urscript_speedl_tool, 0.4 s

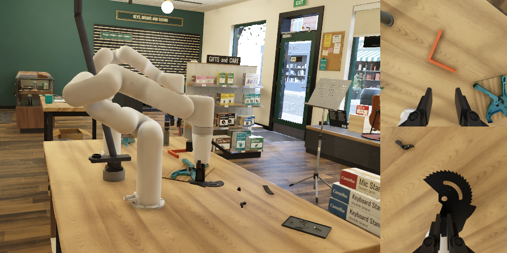R 59 384 1232, 1 100 -1, -17 -1 -99, 10. L -67 329 2032, 0 100 -1, 81 0 -59, 41. Camera 1293, 1 17 99, 100 -6 0

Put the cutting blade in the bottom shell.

speedl(in_tool([-0.056, -0.213, -0.011, 0.01, 0.00, -0.82]), a=5) # right
rq_move(255) # right
speedl(in_tool([0.004, -0.006, 0.005, 0.00, 0.00, -0.01]), a=5) # left
rq_move(139) # left
